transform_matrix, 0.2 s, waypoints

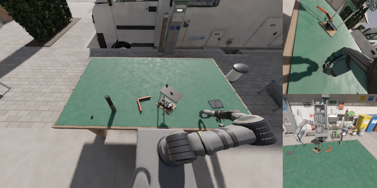R 321 -344 32, 0 0 -100, 71 70 0, 12, tips 12 26 105, 20 50 106, 6 50 106. Base. Head 1 55. Camera 11 159 785, 58 1 -82, 2 -100 0
matrix: -0.699 0.715 0.004 0.321 0.715 0.699 0.003 -0.344 -0.001 0.004 -1.000 0.032; gripper: 0.012; thumb: 0.012 0.026 0.105; index: 0.020 0.050 0.106; middle: 0.006 0.050 0.106
base: 0.000 0.000 0.000
head: 0.019 0.958

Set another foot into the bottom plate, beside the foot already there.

matrix: -0.699 0.715 0.004 0.322 0.715 0.699 0.003 -0.341 -0.001 0.005 -1.000 0.036; gripper: 0.000; thumb: 0.013 0.031 0.104; index: 0.020 0.048 0.104; middle: 0.005 0.047 0.105
